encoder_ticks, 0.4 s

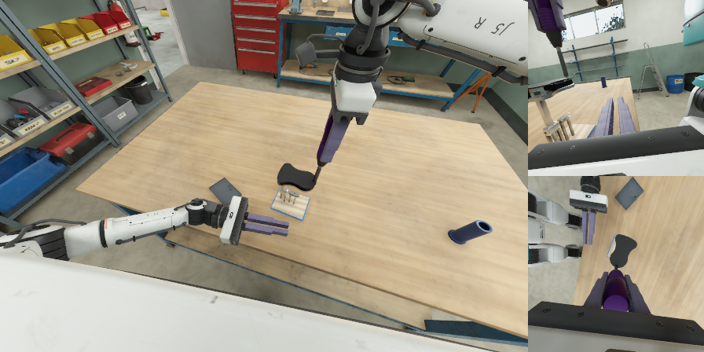R joints 102 23 -86 90 -80 99 -22, 467 -79 296, 1 -1 -100, 100 -1 1, 37. L joints 26 45 -69 95 -25 43 -121, 340 -10 98, 0 -100 -5, -100 0 -1, 11. Torso joints 382. Base. Head 10 52. Camera 143 13 584, 61 11 -79, 17 -98 0
3206,2310,1065,3072,1143,3170,1799,37,2342,2563,1263,3124,1768,2540,670,11,382,0,0,2048,2162,2640

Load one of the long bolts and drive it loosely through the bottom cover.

3203,2311,1064,3073,1141,3166,1798,27,2343,2563,1263,3124,1768,2540,670,11,382,0,0,2048,2161,2640
